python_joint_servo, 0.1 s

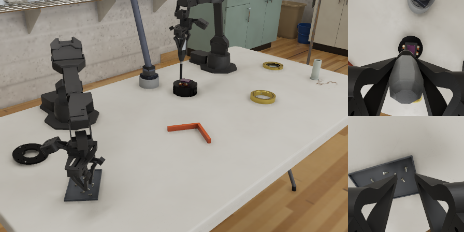R joints -26 38 67 0 75 116, 527 -701 44, 0 0 -100, 61 -79 0, 30. L joints 74 17 68 0 94 -79, 179 42 221, -1 -1 -100, -44 90 -1, 33. Camera 1310 -1138 703, -63 63 -45, 70 71 2
right.servo_j([-0.460, 0.667, 1.172, 0.001, 1.306, 2.019])
right.gripper.move(0.030)
left.servo_j([1.295, 0.292, 1.189, 0.008, 1.649, -1.387])
left.gripper.move(0.033)

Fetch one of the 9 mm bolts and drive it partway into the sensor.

left.servo_j([1.295, 0.291, 1.192, 0.008, 1.646, -1.388])
left.gripper.move(0.029)
